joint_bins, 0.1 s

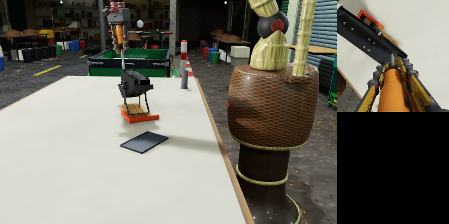R joints -1 30 17 71 0 66 116, 708 10 268, -7 0 -100, 90 -42 -6, 25. Torso joints 215. Base. Camera 454 1289 400, 3 -95 -31, -100 -3 1

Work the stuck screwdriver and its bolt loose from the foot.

128 128 128 128 128 128 128 11 128 128 128 128
